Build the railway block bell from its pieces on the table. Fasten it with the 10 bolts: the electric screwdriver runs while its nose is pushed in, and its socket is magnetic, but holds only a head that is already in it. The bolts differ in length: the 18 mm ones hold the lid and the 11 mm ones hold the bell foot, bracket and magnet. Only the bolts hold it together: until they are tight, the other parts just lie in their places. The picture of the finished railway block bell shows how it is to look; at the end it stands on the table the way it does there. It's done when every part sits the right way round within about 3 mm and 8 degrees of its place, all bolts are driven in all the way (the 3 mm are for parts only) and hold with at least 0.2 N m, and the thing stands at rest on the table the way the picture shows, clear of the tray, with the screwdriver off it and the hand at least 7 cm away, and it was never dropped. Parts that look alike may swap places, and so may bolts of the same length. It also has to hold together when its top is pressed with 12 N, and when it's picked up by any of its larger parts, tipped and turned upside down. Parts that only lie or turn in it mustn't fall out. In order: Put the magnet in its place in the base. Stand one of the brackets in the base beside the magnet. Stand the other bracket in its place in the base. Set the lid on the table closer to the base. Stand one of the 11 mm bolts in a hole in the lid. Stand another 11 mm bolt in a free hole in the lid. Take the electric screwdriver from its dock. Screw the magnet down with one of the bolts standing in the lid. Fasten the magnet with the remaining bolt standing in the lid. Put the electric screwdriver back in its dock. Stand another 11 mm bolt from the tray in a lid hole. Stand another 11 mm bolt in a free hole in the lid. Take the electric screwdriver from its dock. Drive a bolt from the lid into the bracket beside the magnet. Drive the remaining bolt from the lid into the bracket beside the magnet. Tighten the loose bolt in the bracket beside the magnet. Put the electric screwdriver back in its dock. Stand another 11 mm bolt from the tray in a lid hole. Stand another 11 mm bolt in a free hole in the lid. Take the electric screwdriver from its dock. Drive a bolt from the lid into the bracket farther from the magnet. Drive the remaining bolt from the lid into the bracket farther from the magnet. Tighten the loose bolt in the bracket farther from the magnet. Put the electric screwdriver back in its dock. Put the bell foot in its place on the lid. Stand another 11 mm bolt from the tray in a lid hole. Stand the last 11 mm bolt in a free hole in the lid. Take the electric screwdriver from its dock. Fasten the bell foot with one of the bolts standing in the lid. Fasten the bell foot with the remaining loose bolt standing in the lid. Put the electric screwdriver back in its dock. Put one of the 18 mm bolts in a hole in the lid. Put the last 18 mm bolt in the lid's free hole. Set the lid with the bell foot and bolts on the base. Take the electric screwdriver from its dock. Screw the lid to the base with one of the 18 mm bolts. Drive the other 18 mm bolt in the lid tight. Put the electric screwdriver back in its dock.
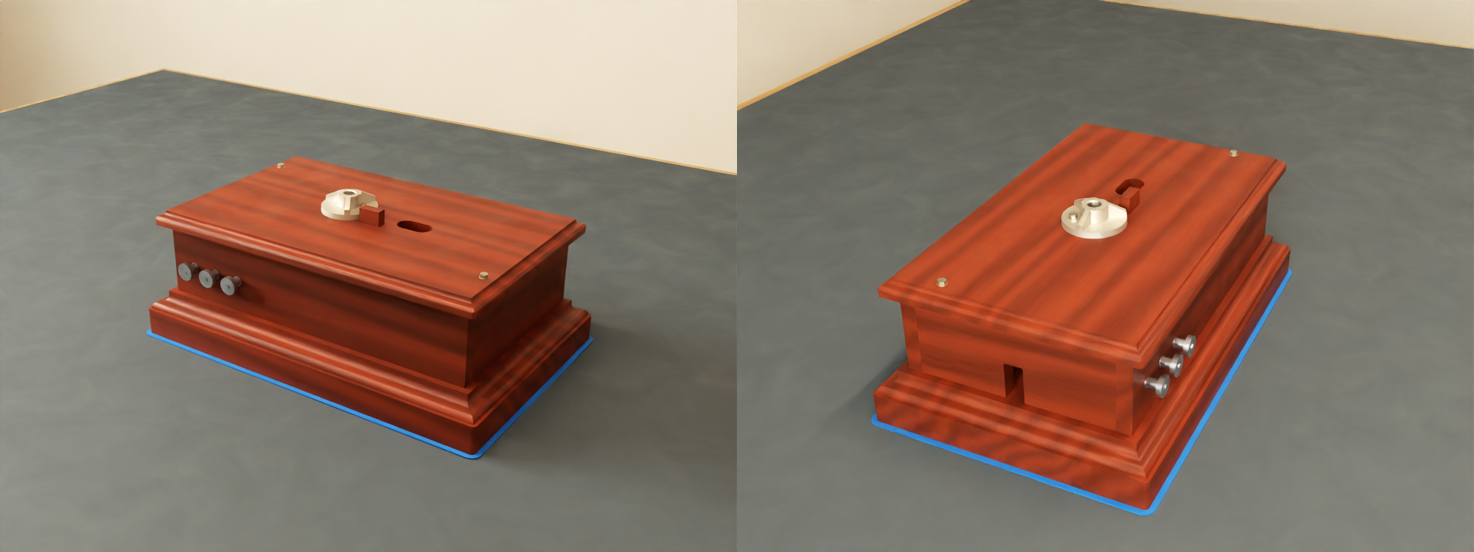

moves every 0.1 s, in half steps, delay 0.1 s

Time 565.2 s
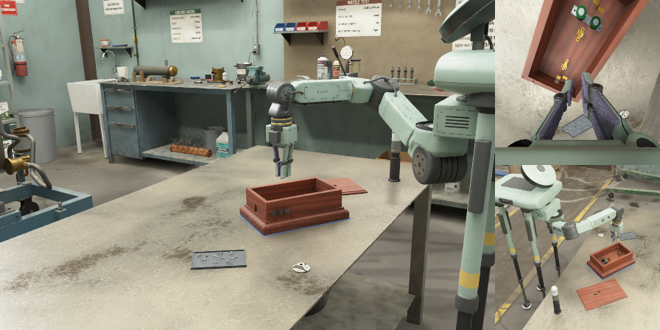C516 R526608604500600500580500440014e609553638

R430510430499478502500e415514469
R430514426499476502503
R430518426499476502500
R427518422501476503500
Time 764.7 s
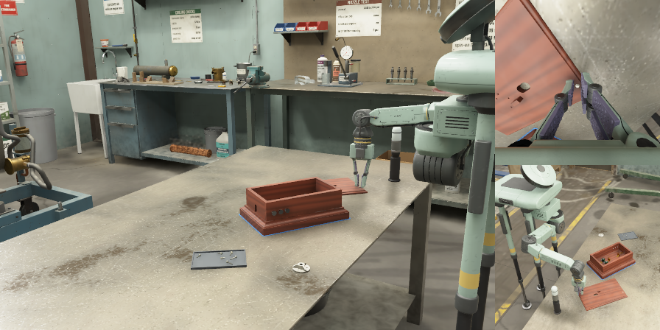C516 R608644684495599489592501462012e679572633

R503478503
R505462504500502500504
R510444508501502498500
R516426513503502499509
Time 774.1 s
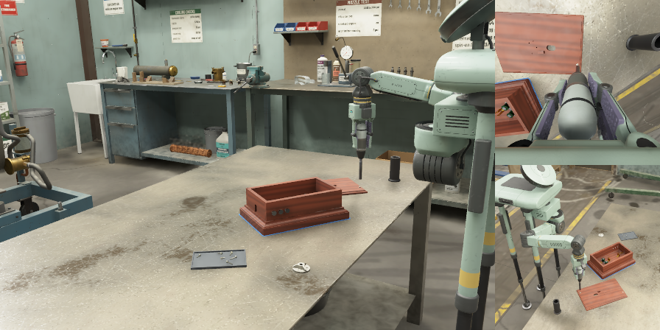C516 R607605683500600500598500522035e678563631

R500498500
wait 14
R500502500
R500512500
R498524499
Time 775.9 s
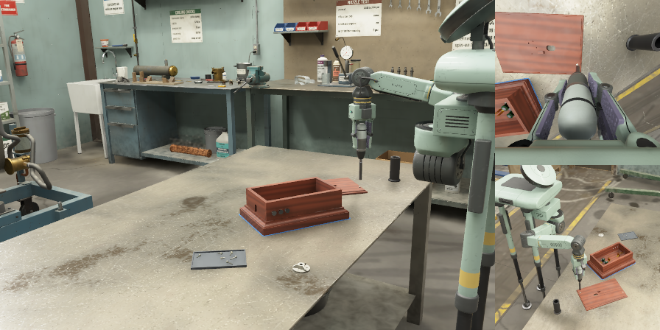C516 R607605683500600500598500522035e678564631

R498530499
R500530500
R500522500
R500512500
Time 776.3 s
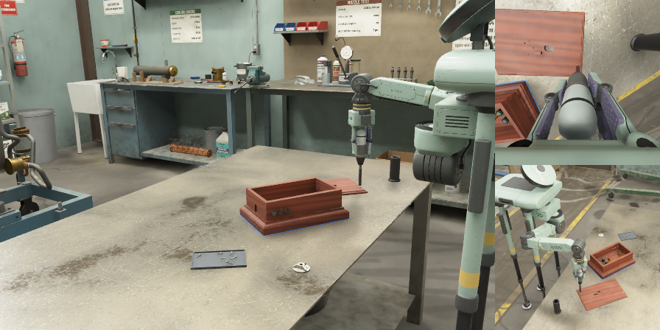C516 R607612683500600500598500522035e679567632

R500508500
R500510500
hold
hold
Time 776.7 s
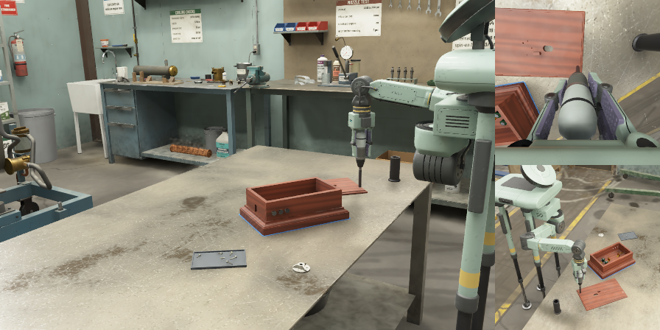C516 R607613683500600500598500522035e680567632

hold
hold
hold
hold
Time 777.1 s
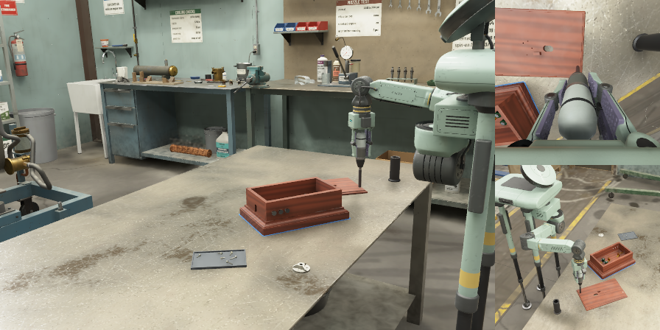C516 R607613683500600500598500522035e680567632

hold
hold
hold
hold
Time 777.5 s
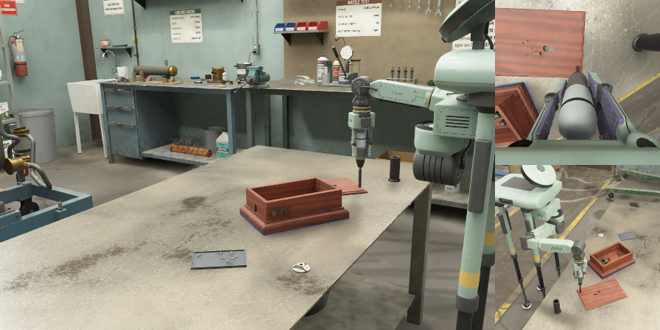C516 R607613683500600500598500522035e680567632

R500502500
R500496500500498500500
R500492500500484500500
R501492498500462500500
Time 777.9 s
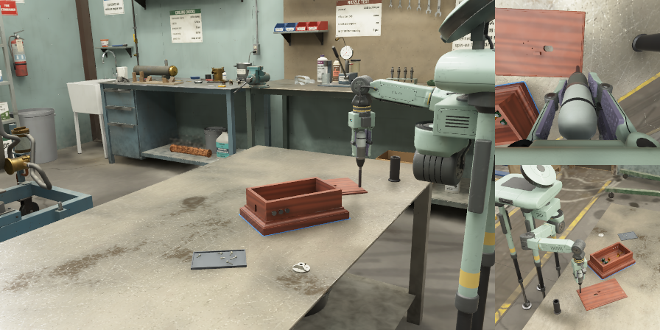C516 R607612683500600500597500523035e680567632

R501492498499440502500
R503496499499428502500
R502500501500444500500
R500502500500474500500
